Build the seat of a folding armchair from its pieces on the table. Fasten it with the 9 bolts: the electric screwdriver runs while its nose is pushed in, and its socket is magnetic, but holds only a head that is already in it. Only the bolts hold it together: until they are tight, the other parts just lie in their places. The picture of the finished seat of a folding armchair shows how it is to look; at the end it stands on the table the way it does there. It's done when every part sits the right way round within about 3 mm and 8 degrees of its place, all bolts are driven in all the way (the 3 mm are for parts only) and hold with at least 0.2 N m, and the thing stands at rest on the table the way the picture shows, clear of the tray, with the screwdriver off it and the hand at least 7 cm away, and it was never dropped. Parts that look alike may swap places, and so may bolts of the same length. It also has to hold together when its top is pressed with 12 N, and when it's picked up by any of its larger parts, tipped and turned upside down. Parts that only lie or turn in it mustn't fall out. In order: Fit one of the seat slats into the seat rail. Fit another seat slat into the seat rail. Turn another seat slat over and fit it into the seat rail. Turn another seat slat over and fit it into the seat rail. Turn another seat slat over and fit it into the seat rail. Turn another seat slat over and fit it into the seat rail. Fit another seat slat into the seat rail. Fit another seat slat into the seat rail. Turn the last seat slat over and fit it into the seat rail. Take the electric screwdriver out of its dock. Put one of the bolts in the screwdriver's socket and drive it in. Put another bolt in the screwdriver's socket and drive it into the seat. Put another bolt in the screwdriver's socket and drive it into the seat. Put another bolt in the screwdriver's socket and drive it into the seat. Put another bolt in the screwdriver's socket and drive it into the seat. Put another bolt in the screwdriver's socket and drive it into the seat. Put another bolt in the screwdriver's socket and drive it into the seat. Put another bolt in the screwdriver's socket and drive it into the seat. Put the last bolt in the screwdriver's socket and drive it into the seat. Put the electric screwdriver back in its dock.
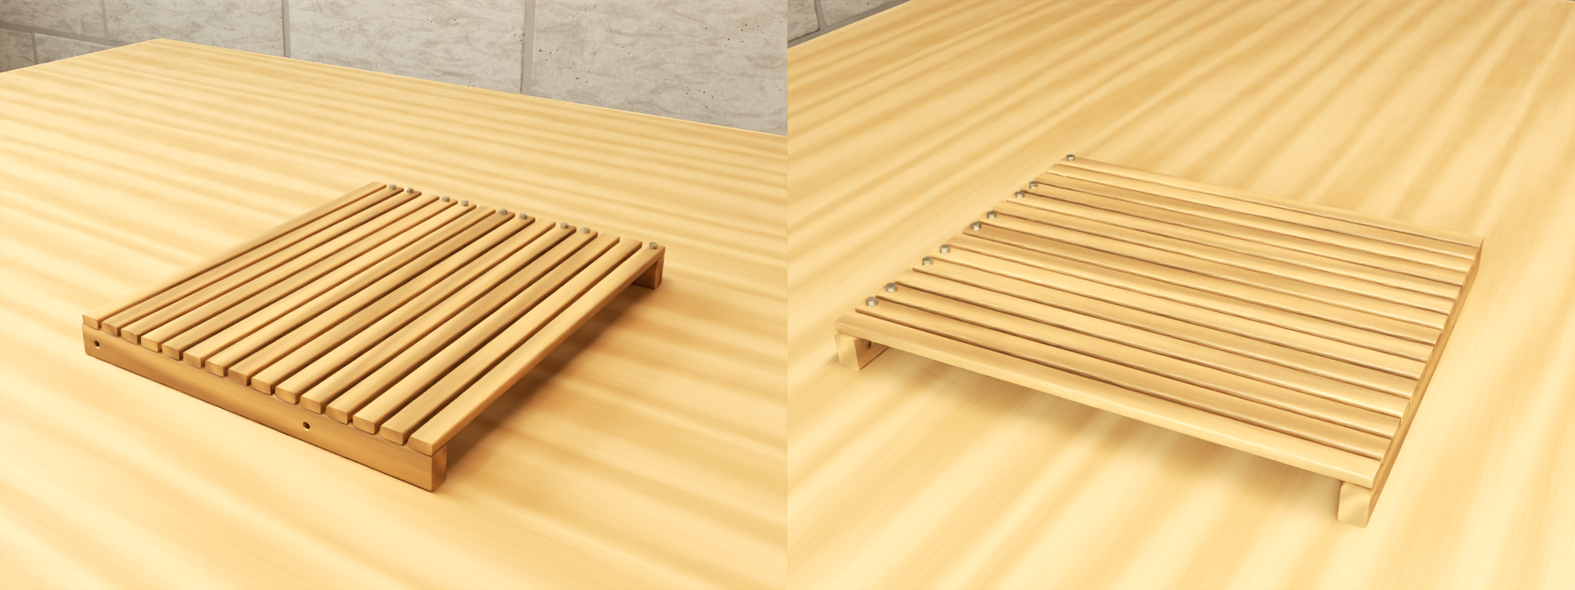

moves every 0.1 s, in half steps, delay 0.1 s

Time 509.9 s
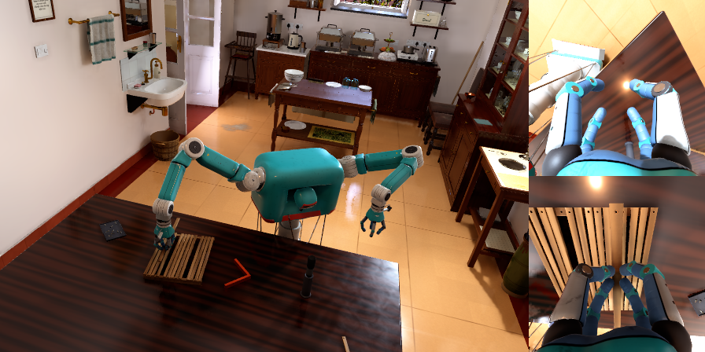C529 R412795603499600501436499576014t500487621i514500622m500515622r485500622e434699657 L653784642500600499597500476050t500532624i532500623m500468623r468500623e699705692

hold
hold
hold
hold
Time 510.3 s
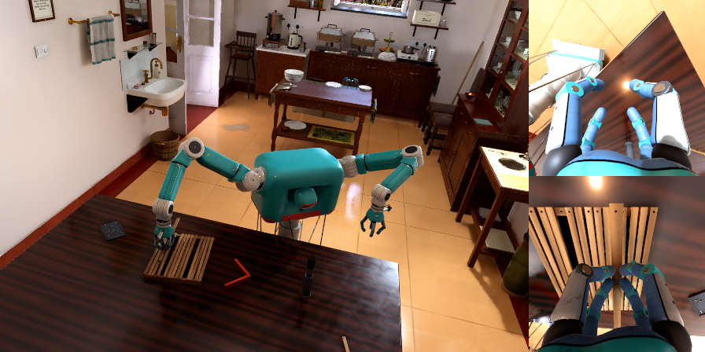C529 R412795603499600501435499576014t500487621i514500622m500515622r485500622e434699657 L653784643500600499597500476050t500532624i532500623m500468623r468500623e699705692

hold
hold
hold
hold
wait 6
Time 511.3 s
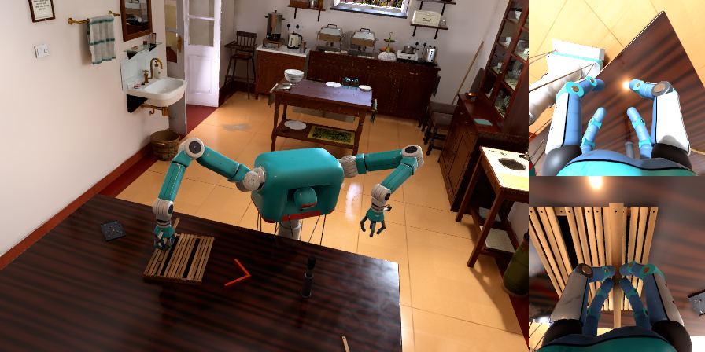C529 R412795603499600501435499576014t500487621i514500622m500515622r485500622e434699657 L653784642500600499597500476050t500532624i532500623m500468623r468500623e699705692

hold
hold
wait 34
R500502500
R500518500497500500500
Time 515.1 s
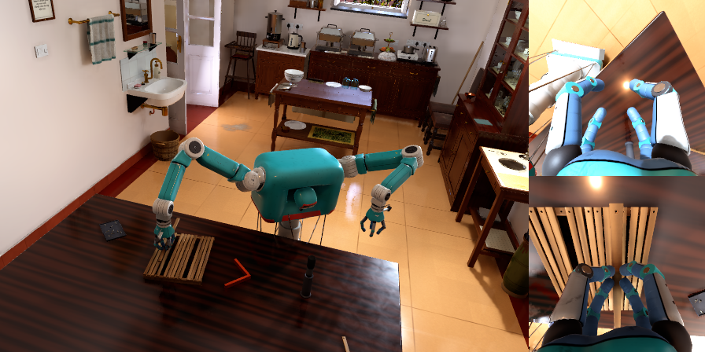C529 R412795603499600501435499576014t500487621i514500622m500515622r485500622e434699657 L653784643500600499597500476050t500532624i532500623m500468623r468500623e699705692

R500538500494500500500
R501556501492500500500
R500564503493502501500
R500552503496502501500
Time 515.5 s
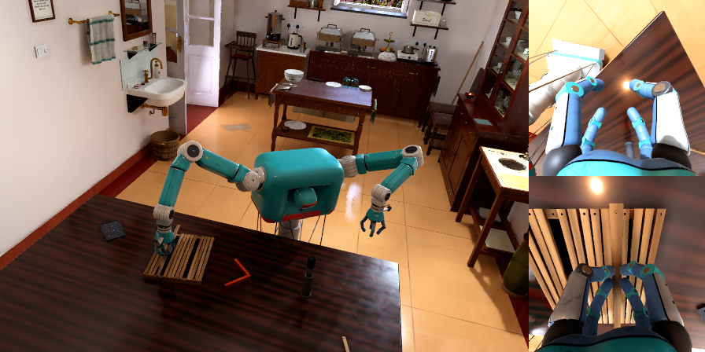C529 R412803603500600497436502576014t500487621i514500622m500515622r485500622e433701655 L653784643500600499597500476050t500532624i532500623m500468623r468500623e699705692

R500536503497500500500
R500526503
R500520503
R500510500
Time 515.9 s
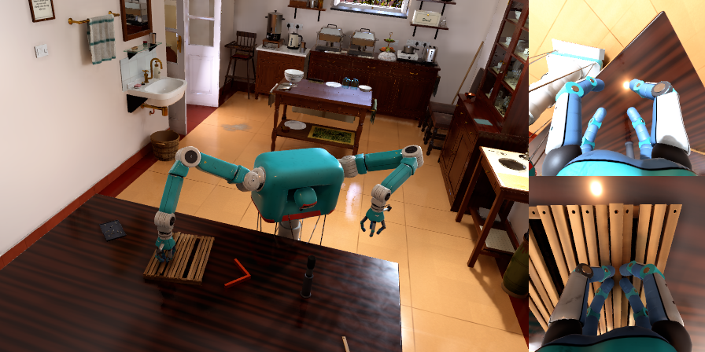C529 R412814603499600495436503577014t500487621i514500622m500515622r485500622e431705651 L653784643500600499597500476050t500532624i532500623m500468623r468500623e699705692

R500500500
hold
hold
hold
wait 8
